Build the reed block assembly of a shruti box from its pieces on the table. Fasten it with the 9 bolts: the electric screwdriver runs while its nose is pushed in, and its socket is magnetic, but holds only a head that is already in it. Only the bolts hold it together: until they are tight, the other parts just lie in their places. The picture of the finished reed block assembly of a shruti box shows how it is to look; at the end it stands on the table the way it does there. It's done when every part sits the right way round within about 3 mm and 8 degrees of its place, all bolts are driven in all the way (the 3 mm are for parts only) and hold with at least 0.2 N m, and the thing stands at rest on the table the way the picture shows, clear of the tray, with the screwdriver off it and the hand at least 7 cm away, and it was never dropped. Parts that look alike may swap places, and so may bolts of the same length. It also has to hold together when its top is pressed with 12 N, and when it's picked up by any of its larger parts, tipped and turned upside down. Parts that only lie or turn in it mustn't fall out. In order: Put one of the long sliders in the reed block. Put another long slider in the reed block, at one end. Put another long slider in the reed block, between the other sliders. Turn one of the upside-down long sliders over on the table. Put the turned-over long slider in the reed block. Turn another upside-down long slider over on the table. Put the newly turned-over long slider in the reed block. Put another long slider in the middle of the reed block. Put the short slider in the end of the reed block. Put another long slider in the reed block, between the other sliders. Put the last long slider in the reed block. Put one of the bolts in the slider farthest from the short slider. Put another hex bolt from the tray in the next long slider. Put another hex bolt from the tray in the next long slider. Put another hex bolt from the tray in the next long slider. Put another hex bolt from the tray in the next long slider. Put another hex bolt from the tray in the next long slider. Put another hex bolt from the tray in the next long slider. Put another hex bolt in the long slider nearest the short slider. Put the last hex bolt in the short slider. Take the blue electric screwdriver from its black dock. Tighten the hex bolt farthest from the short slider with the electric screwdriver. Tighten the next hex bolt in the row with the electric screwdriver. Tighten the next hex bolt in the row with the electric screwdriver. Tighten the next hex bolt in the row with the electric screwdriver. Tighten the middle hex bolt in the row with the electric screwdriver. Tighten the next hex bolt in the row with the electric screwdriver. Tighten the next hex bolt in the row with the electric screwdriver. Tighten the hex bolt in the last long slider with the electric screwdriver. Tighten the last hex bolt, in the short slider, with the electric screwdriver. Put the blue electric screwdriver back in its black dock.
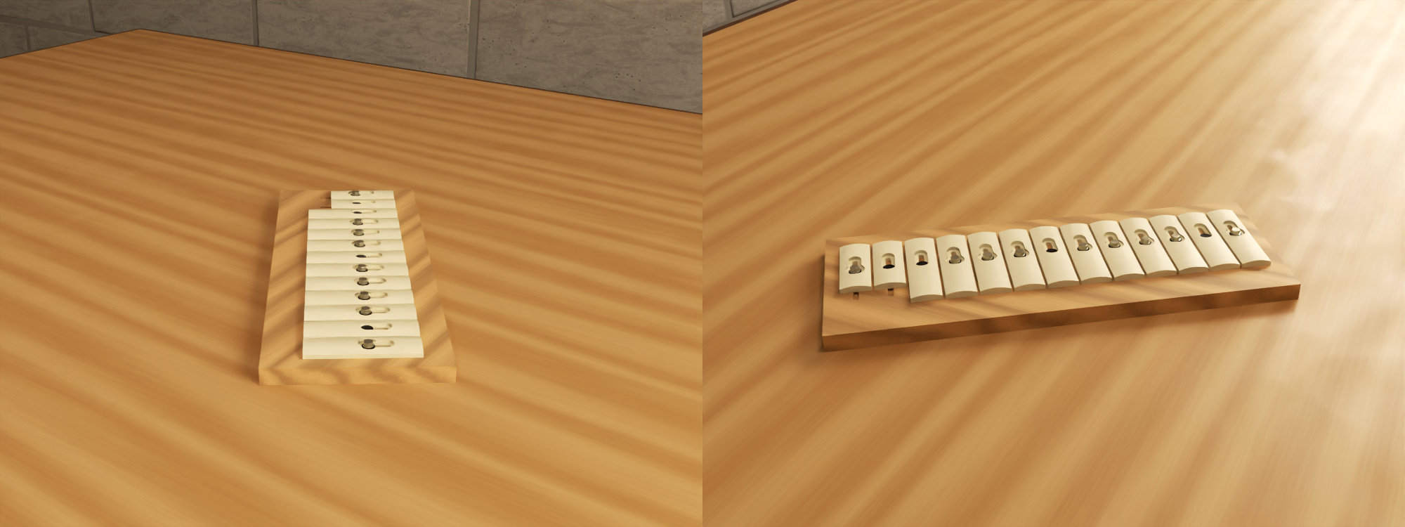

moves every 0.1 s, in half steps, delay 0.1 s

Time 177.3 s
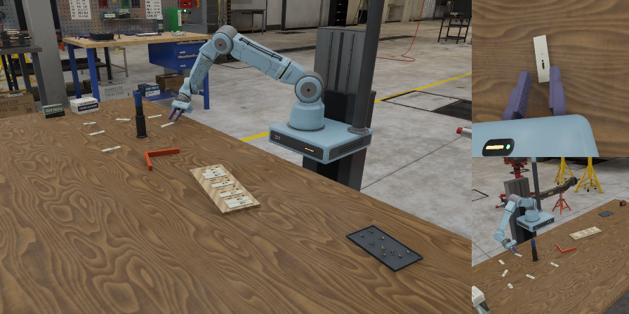C524 R422633667454564438420499560028e488542661

R502512499
R500510500
hold
R500500500500500500490
hold
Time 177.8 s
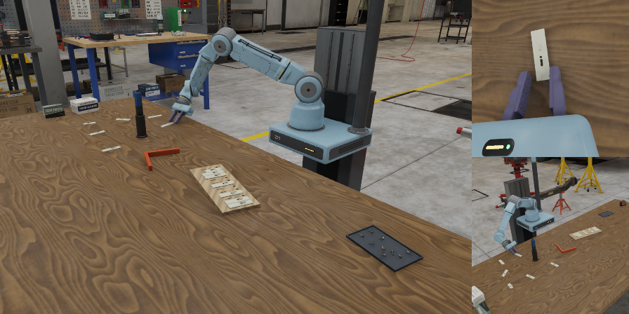C524 R423636667454564438420499560028e488544661

hold
R500500500500500500497
hold
hold
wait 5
Re506494515
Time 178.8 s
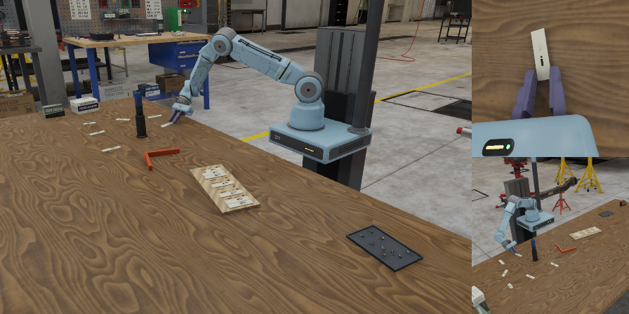C524 R423636667454564438420499560019e488543661

hold
hold
hold
hold
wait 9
R500494500502500499500
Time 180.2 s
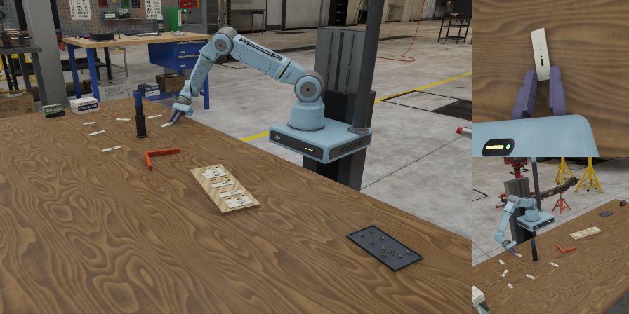C524 R423636667454564438420499560019e489543663

R502480499503500498500
R505466496506498495500
R509452496514494489500
R513448491523492483500
R514450485529490481500
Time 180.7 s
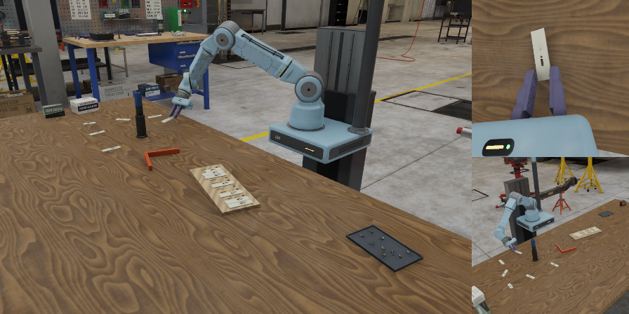C524 R424627667460571443418499557019e491537659

R513458483530490480500
R511464482532490479500
R513468481533488481500
R513470478531488482500
R513472478531490482500
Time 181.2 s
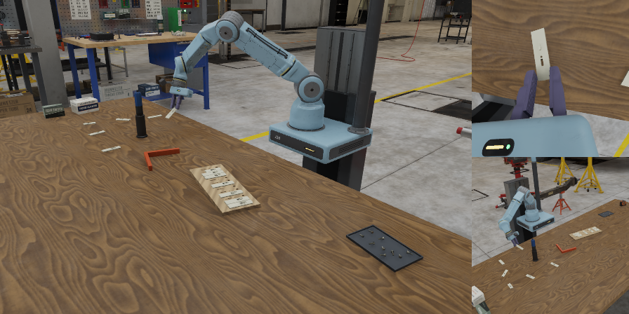C524 R428617662479591464412499548019e494527642

R512478479533490483500
R511482477533490483500
R513484473533490483500
R511486472534488485500
R511488472534488485500
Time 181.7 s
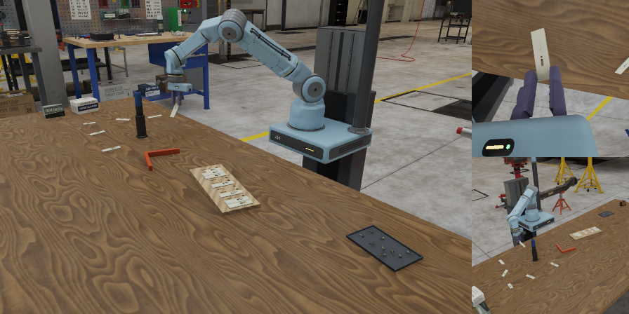C524 R432611655496600491408499539019e497525624

R513490471534490485500
R513494471535490487500
R515496469533490488500
R516498468534490490500
R516500468534488490500
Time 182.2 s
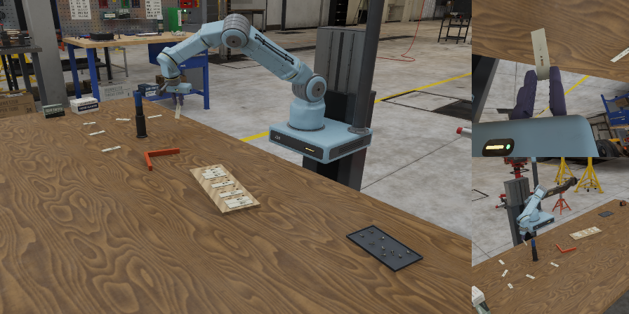C524 R435609647507597524404500530019e500529605

R515504467534488490500
R516508468536490491500
R518512467536490491500
R518516467534490492500
R518522467535490494500
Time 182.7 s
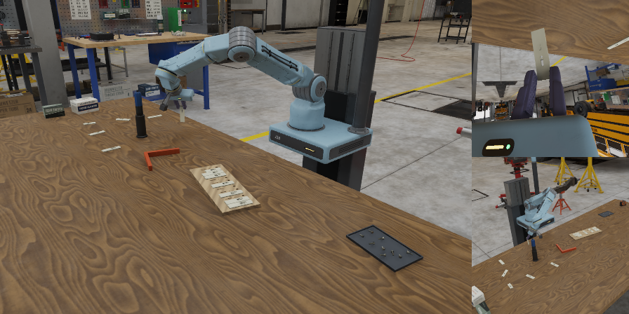C524 R440611638510583555402500519019e505538585

R518528467532490493500
R514534472528492494500
R510536480522494496500
R507532490514496499500
R504524495
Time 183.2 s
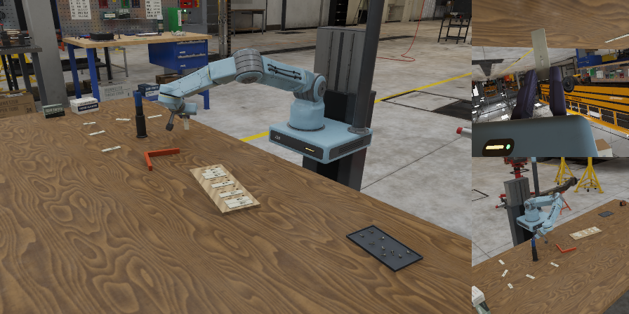C524 R444619631509566575401500511019e511554569

R502512499
hold
hold
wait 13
R500504500502500499500
R500508497
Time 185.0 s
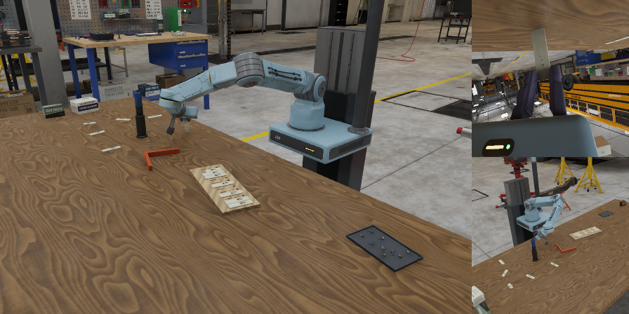C524 R444621631508565576401500511019e511556567

R499508496497502500500
R500504493493502500500
R499506488484500502500
R497508482477500502500
R497510480472500503500
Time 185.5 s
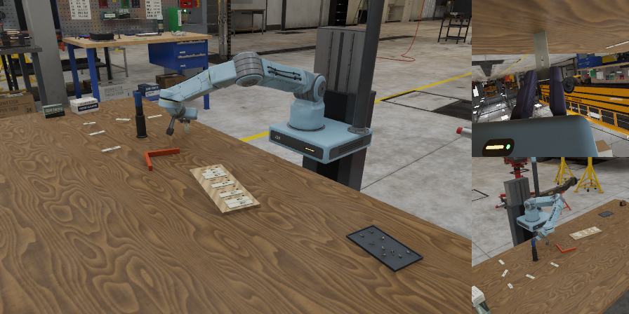C524 R444623629509569572401500512020e510555568

R497512480471500504500
R499514478469500505500
R496514481468500504500
R496516481468500504500
R497518482468500504500
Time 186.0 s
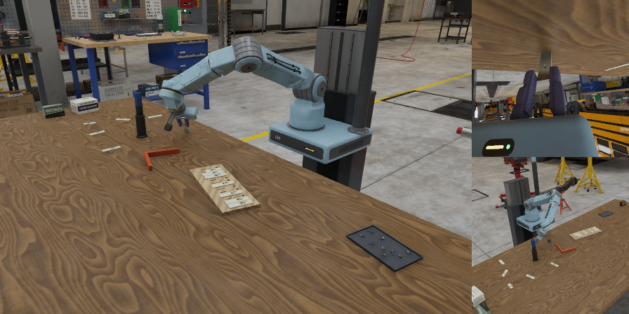C524 R444626623506586551401500512020e509544575

R498520484468500504500
R498520487468500504500
R499520488466500505500
R499520488466500505500
R498520491468500504500
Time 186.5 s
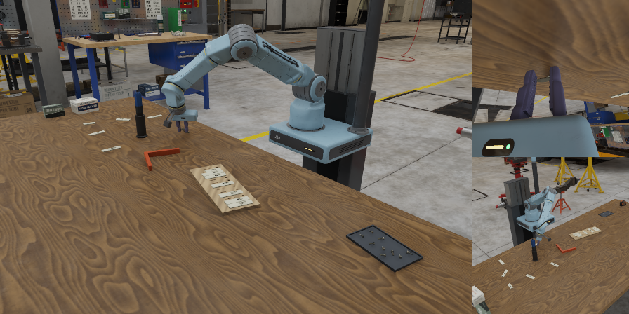C524 R443631619503597523401500512020e506535587

R500522493471500504500
R499520496474500505500
R499516496478500504500
R500512497482500503500
R500508497486500501500
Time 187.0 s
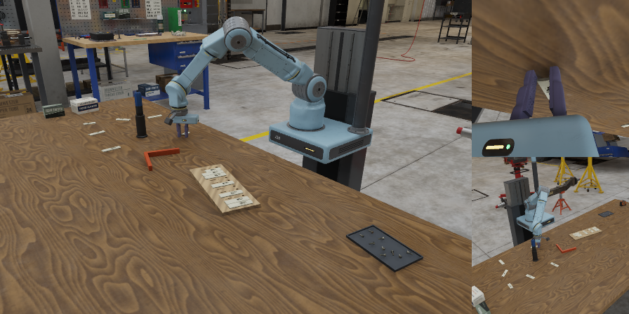C524 R443636617499600498401500512019e501530600

R500504500
R498502501497500500509
hold
hold
hold
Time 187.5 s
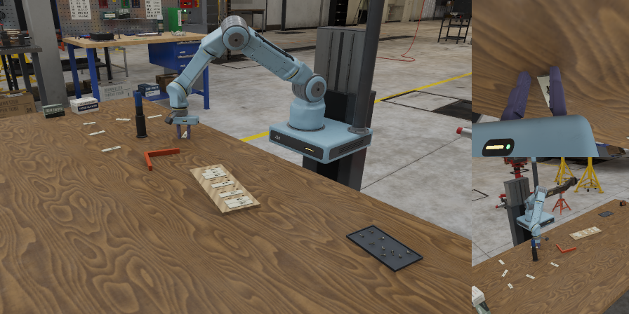C524 R443637617499600491401500512028e499530604

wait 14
R500496500
R500488500
R499480506
R501474519504500499500
R503474535507500500500
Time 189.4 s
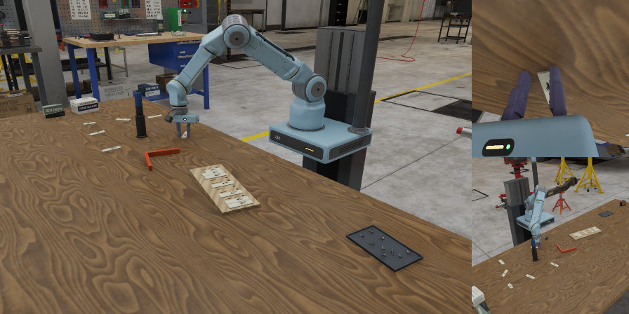C524 R442635617499600491401500512028e500528605

R507478550510500500500
R507486560513500498500
R506494555513500498500
R505500544509500498500
R504502532507500500500
